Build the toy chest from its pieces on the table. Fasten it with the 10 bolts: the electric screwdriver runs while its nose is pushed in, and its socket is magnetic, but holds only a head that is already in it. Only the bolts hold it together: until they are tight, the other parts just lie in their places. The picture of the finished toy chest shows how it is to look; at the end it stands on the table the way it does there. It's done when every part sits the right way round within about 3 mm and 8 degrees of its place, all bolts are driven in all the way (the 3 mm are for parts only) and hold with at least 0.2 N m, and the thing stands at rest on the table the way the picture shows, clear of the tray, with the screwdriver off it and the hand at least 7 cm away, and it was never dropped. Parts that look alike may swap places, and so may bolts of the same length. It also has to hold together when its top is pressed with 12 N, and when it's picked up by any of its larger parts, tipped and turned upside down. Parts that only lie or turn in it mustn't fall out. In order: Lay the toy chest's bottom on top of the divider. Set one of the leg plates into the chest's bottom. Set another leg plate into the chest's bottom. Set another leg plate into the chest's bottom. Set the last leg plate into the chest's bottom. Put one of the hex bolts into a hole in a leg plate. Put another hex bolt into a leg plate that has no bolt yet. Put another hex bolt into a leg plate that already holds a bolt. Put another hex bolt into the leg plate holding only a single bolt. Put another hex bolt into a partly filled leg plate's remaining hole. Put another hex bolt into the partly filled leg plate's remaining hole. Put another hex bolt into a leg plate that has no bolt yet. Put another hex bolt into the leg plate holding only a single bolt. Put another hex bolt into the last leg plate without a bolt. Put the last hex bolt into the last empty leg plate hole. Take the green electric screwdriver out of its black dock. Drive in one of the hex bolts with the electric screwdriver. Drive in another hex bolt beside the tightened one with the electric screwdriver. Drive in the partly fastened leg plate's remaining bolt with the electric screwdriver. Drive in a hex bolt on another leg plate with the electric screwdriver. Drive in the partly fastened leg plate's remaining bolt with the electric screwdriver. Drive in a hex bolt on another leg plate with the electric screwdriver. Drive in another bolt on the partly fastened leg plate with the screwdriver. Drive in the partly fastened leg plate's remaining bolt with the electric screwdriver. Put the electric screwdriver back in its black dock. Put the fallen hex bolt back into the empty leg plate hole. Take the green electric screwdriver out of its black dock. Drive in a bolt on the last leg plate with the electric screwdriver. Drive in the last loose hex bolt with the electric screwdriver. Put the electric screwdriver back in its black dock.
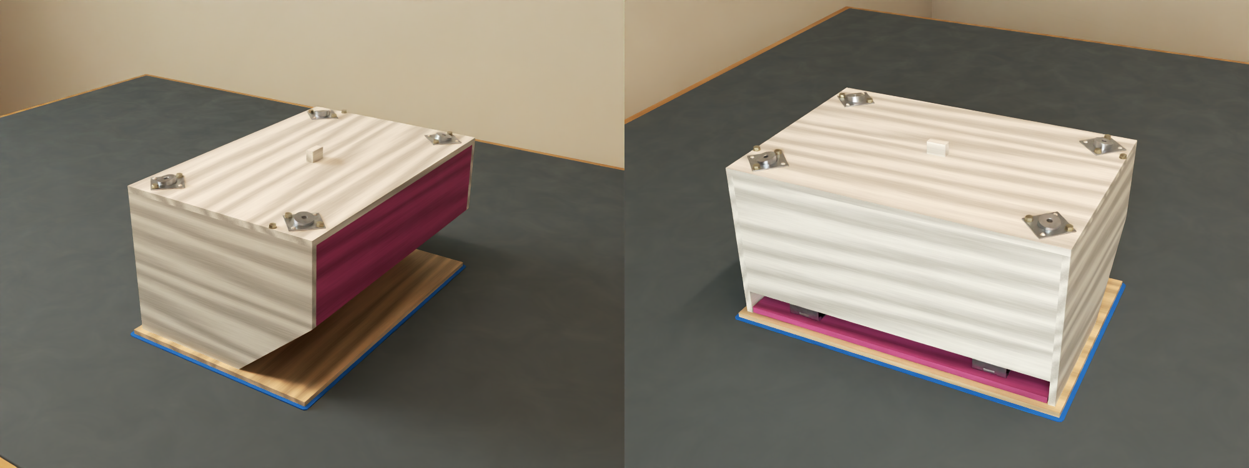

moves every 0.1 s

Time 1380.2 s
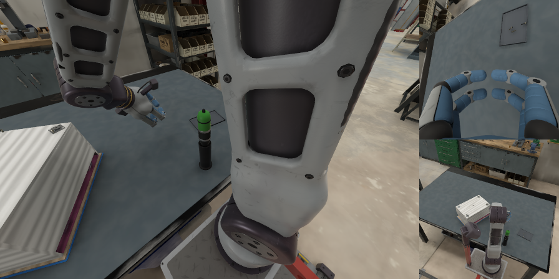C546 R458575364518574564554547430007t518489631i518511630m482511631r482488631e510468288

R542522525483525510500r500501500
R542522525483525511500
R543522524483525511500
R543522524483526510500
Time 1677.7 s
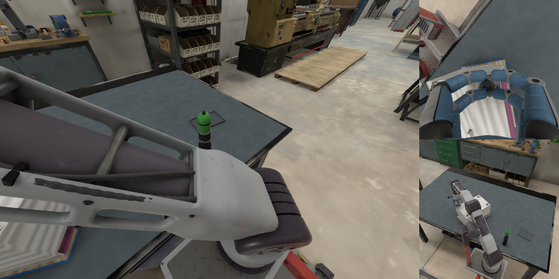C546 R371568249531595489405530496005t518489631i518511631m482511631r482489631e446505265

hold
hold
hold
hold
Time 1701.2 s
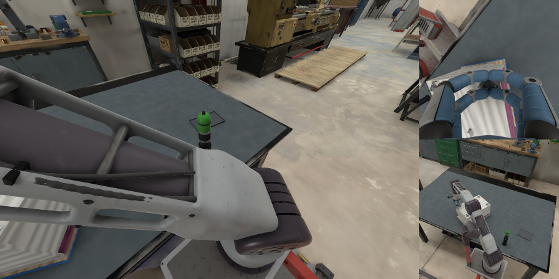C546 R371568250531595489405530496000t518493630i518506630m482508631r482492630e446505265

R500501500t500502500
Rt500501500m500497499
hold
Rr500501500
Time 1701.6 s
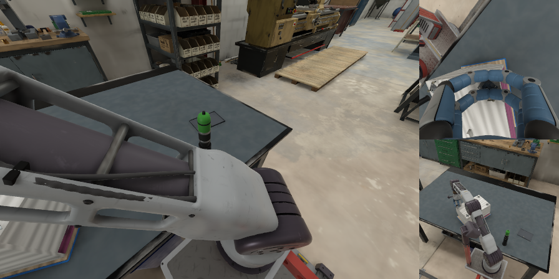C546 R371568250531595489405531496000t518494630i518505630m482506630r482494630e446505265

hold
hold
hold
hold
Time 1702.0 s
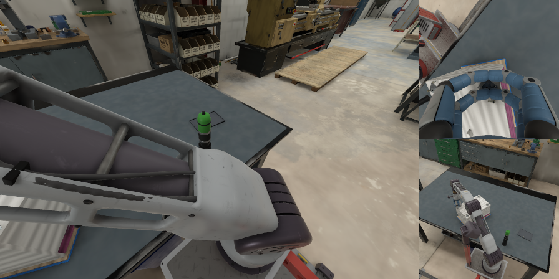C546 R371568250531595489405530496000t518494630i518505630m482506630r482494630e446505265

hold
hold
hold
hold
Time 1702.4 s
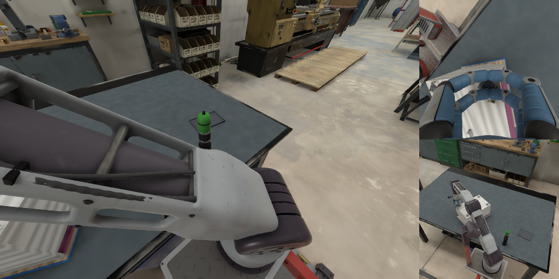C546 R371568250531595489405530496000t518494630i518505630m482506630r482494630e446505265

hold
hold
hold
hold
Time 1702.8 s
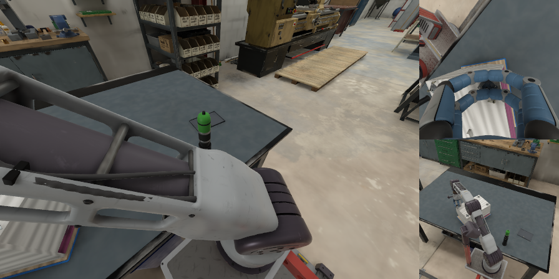C546 R371568250531595489405530496000t518494630i518505630m482506630r482494630e446505265

hold
hold
hold
hold
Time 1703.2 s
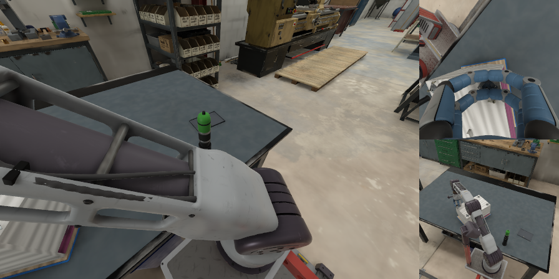C546 R371568250531595489405530496000t518494630i518505630m482506630r482494630e446505265

hold
hold
hold
hold
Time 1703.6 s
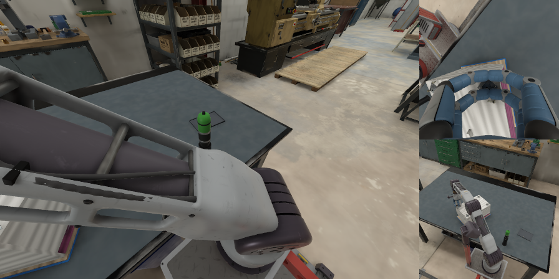C546 R371568250531595489405530496000t518494630i518505630m482506630r482494630e446505265

hold
hold
hold
hold
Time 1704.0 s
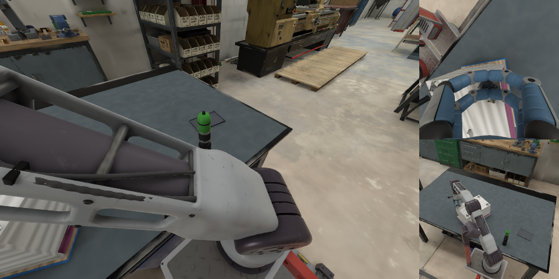C546 R371568250531595489405530496000t518494630i518505630m482506630r482494630e446505265

hold
hold
hold
hold
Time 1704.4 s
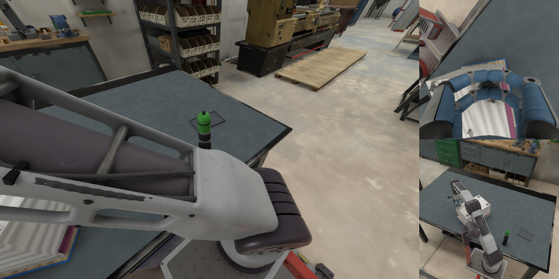C546 R371568250531595489405530496000t518494630i518505630m482506630r482494630e446505265

hold
hold
hold
hold
hold
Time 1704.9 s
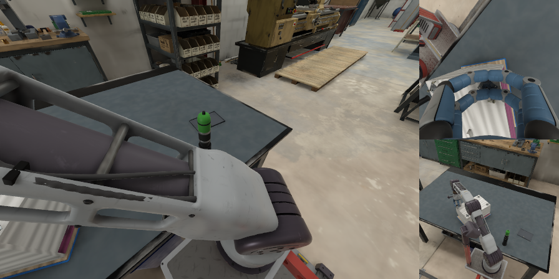C546 R371568250531595489405530496000t518494630i518505630m482506630r482494630e446505265

hold
hold
hold
hold
hold
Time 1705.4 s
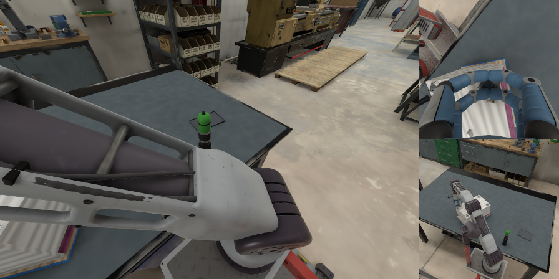C546 R371568250531595489405530496000t518494630i518505630m482506630r482494630e446505265

hold
hold
hold
hold
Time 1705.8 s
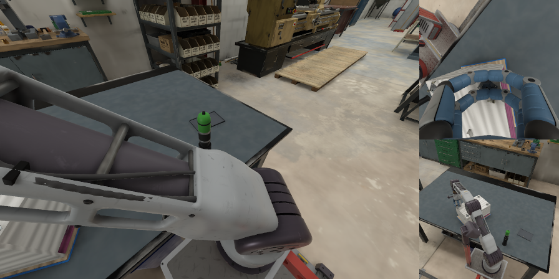C546 R371568250531595489405530496000t518494630i518505630m482506630r482494630e446505265

hold
hold
hold
hold
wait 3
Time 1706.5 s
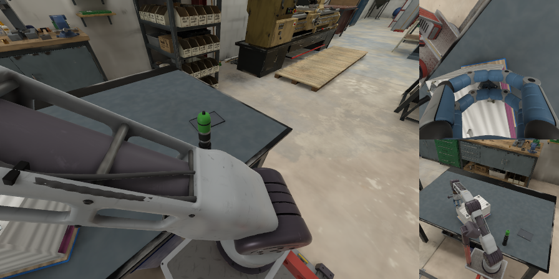C546 R371568250531595489405530496000t518494630i518505630m482506630r482494630e446505265

hold
hold
hold
hold
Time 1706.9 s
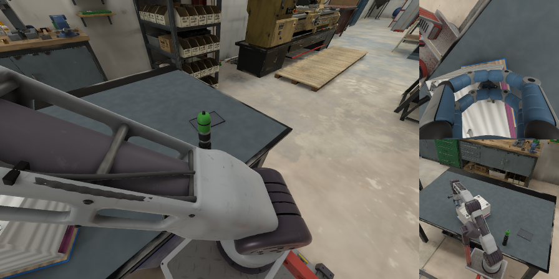C546 R371568250531595489405530496000t518494630i518505630m482506630r482494630e446505265

hold
hold
hold
hold
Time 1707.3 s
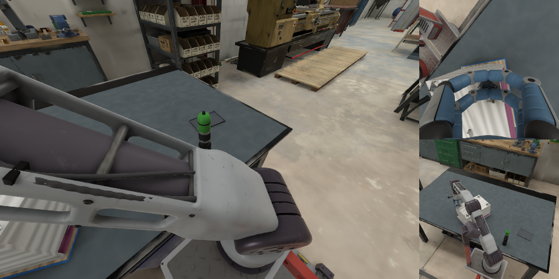C546 R371568250531595489405530496000t518494630i518505630m482506630r482494630e446505265

hold
hold
hold
hold
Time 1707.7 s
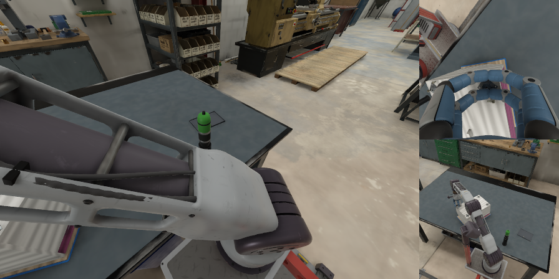C546 R371568250531595489405530496000t518494630i518505630m482506630r482494630e446505265

hold
hold
hold
hold
hold
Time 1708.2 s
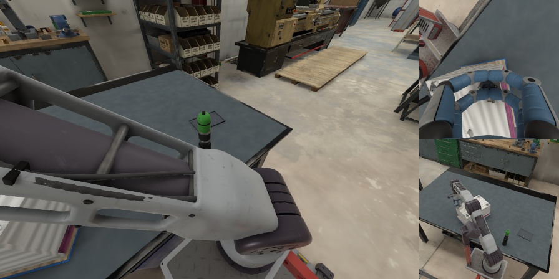C546 R371568250531595489405530496000t518494630i518505630m482506630r482494630e446505265

hold
hold
hold
hold
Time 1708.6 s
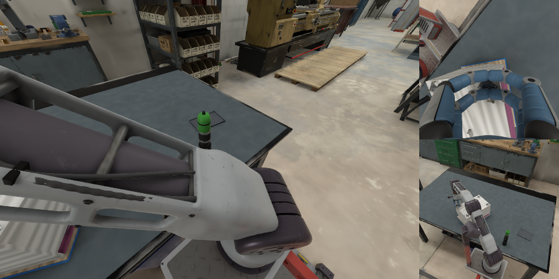C546 R371568250531595489405530496000t518494630i518505630m482506630r482494630e446505265

hold
hold
hold
hold
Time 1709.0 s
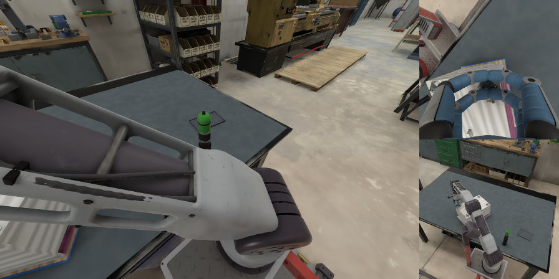C546 R371568250531595489405530496000t518494630i518505630m482506630r482494630e446505265

hold
hold
hold
hold
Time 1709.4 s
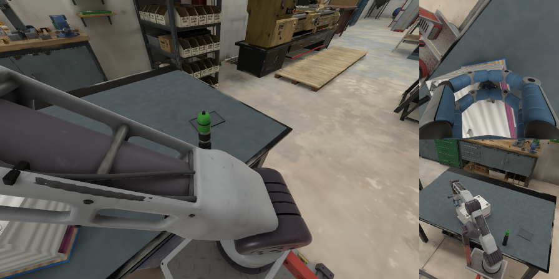C546 R371568250531595489405530496000t518494630i518505630m482506630r482494630e446505265

hold
hold
hold
hold
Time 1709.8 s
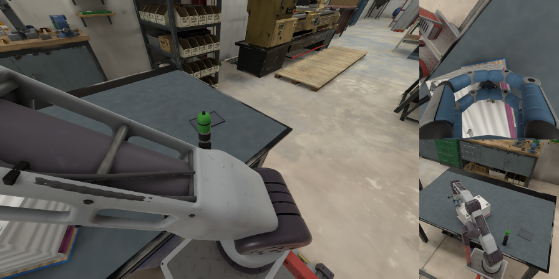C546 R371568250531595489405530496000t518494630i518505630m482506630r482494630e446505265

hold
hold
hold
hold
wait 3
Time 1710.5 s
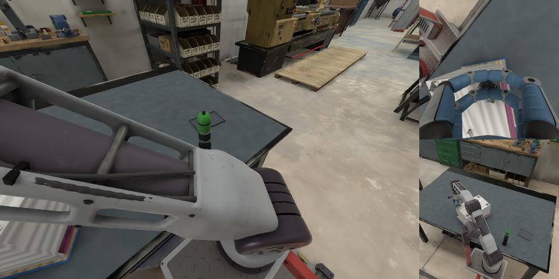C546 R371568250531595489405530496000t518494630i518505630m482506630r482494630e446505265

hold
hold
hold
hold
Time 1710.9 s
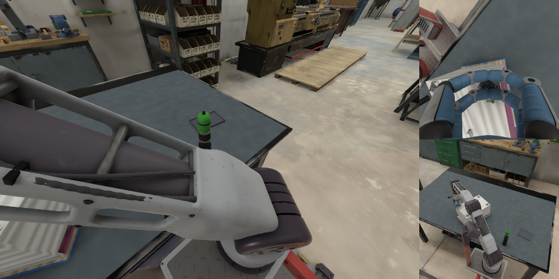C546 R371568250531595489405530496000t518494630i518505630m482506630r482494630e446505265

hold
hold
hold
hold
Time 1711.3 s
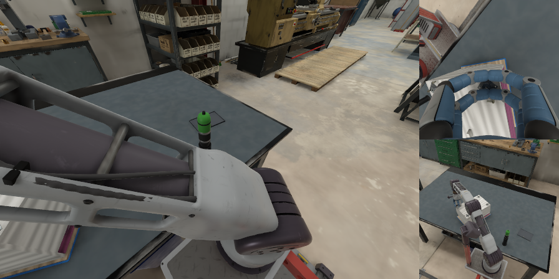C546 R371568250531595489405530496000t518494630i518505630m482506630r482494630e446505265

hold
hold
hold
hold
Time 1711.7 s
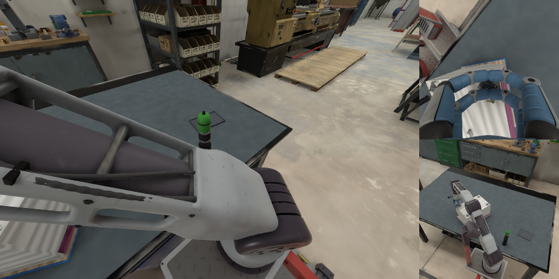C546 R371568250531595489405530496000t518494630i518505630m482506630r482494630e446505265

hold
hold
hold
hold
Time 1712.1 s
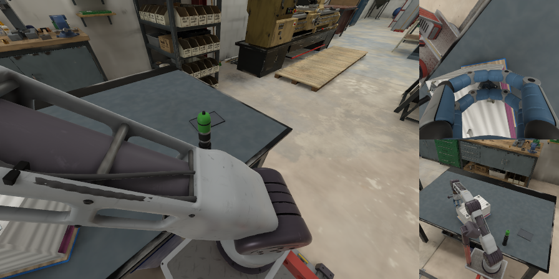C546 R371568250531595489405530496000t518494630i518505630m482506630r482494630e446505265

hold
hold
hold
hold
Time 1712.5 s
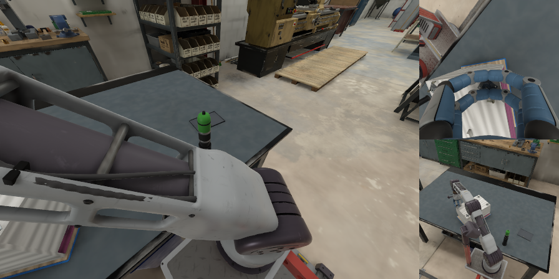C546 R371568250531595489405530496000t518494630i518505630m482506630r482494630e446505265

hold
hold
hold
hold
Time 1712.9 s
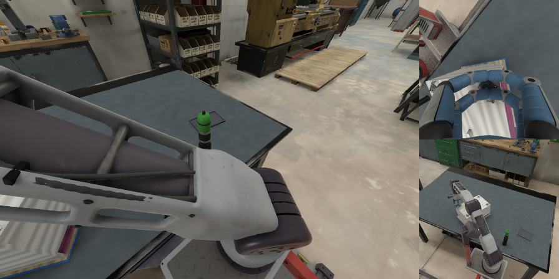C546 R371568250531595489405530496000t518494630i518505630m482506630r482494630e446505265

hold
hold
hold
hold
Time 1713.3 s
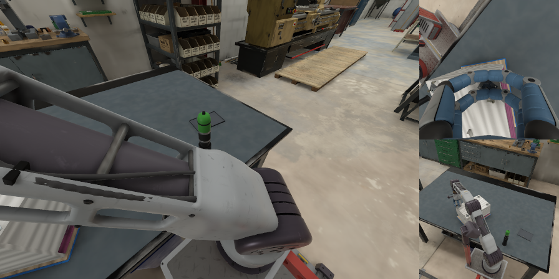C546 R371568250531595489405530496000t518494630i518505630m482506630r482494630e446505265

hold
hold
hold
hold
hold
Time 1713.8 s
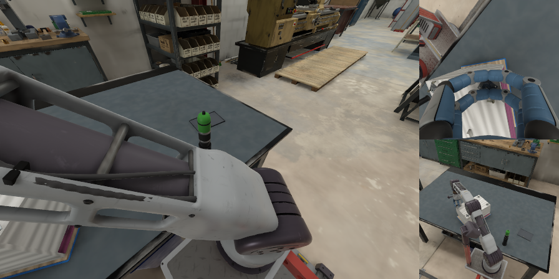C546 R371568250531595489405530496000t518494630i518505630m482506630r482494630e446505265

hold
hold
hold
hold
R500499500t500505497i500493496m500493496r500507496
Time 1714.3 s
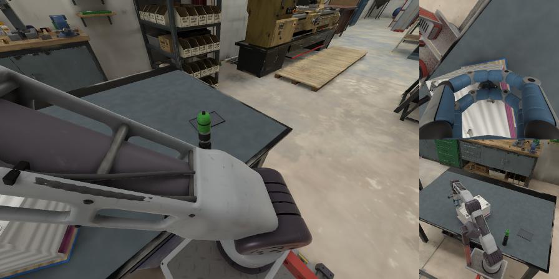C546 R371568250531595489405530496000t518494630i518505630m482506630r482494630e446505265

R500498500t500511492i500484489m500484489r500516489
R500495501t500516487i500476480m500477481r500523480
R501492502t500517487i500475479m500476480r500524480
R505490505500501500500
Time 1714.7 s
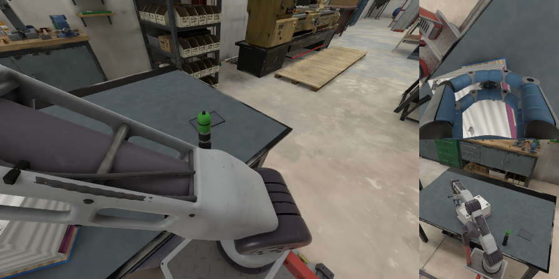C546 R371566250531595489405530496000t518495630i518504630m482505629r482495629e446504265

R511490509501503500500m500475480r500525480
R519491516501505501500t500517486i500475478r500525479
R527493524501506501500i500474478m500475479
R534494531501507501500t500516487i500476480m500476480r500524480
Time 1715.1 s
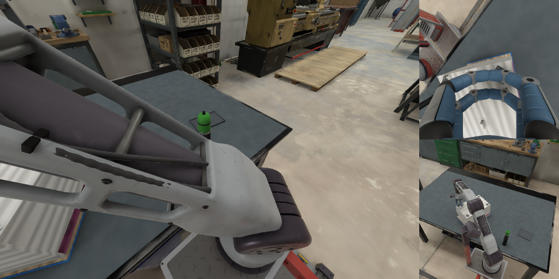C546 R378563256529595488404530501000t518496630i518504630m482504630r482495630e454496269

R538495535502508501500t500516488i500476481m500477481r500523481
R539495535502509501500t500515488i500477481m500478482r500523482
R539496535502508501500t500514489i500478483m500479484r500521484
R539497535501507501500t500513490i500480484m500480485r500520485
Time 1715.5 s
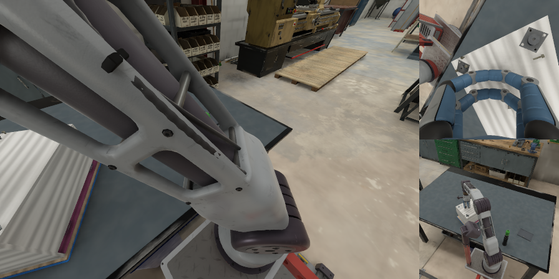C546 R393561270526596487405528513000t518496630i518504630m482504630r482495630e470483275

R539497536501507501500i500480485
R538497537502507501500t500511492i500484488m500484488r500516488
R539497537502507501500t500512491i500482486m500482487r500518487
R540497538502507501500t500513490i500481485m500481485r500519485
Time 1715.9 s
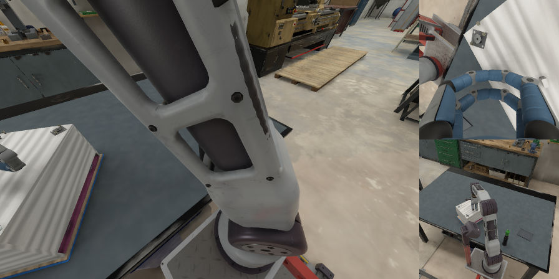C546 R409560285523596486406526523000t518496630i518504630m482504630r482495630e485475279

R541497538501507500500i500480485
R540497537501507500500
R540497537502507500500
R540497537502507501500t500511493i500484489m500484489r500516489
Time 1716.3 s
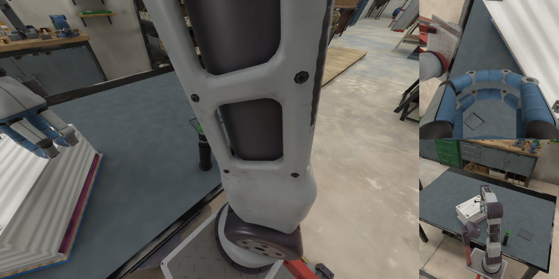C546 R425559300521597485409524533000t518496630i518504631m482504630r482495630e498470282

R541498536502506501500t500512491i500482486m500482487r500518487
R540498535502506500500
R540498536502506500500i500483487m500483488r500517488
R540498536501507500500t500512491
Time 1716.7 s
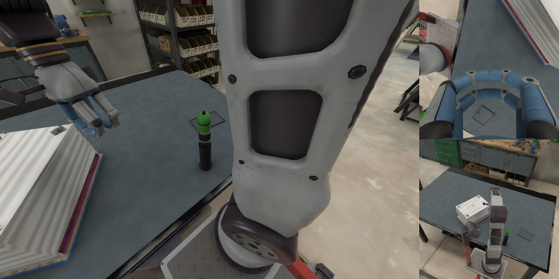C546 R442558314518597486412522541000t518496631i518504631m482504630r482495630e510468282

R541498535501507501500
R539498535502507501500t500510493i500484489m500485489r500516489
R539497536502506500500t500504496i500492494m500492494r500508494
R538497537502506500500t500497499i500502499m500502499r500499499
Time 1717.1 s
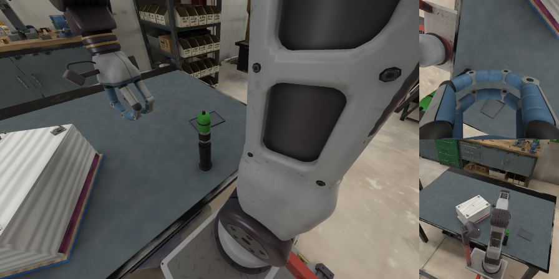C546 R458557329515598485416520550000t518496631i518504631m482504630r482495631e517467281

R539497538502506500500t500495500i500505500m500505500r500495500
R539497538502506501500
R539498537502506500500
R538497536502507500500t500499500i500502500
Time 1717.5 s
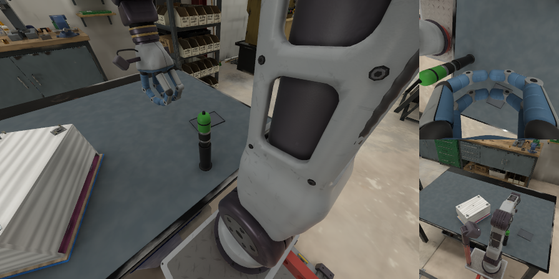C546 R473556344512598486420518558001t518491631i518508631m482509630r482491630e521466281

R537498537502507500500t500499500m500501500
R538498538501506501500
R540498537501506500500
R541498537502506500500
